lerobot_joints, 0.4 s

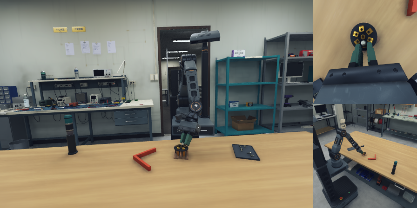R joints -6 24 125 -84 22 -62, 514 -24 58, 48 -32 -81, -56 -83 0, 15. Torso joints 405. Base. Camera 1251 -54 369, -98 -14 -15, -14 99 -4
{"j1.pos": -5.9, "j2.pos": 23.8, "j3.pos": 125.1, "j4.pos": -84.4, "j5.pos": 21.7, "j6.pos": -61.9, "grip.pos": 16, "t1.pos": 405.0, "forward.pos": 0.0, "left.pos": 0.0, "turn_left.pos": 0.0}

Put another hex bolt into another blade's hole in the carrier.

{"j1.pos": -10.0, "j2.pos": 20.1, "j3.pos": 125.3, "j4.pos": -64.6, "j5.pos": 23.9, "j6.pos": -80.1, "grip.pos": 21, "t1.pos": 405.0, "forward.pos": 0.0, "left.pos": 0.0, "turn_left.pos": 0.0}
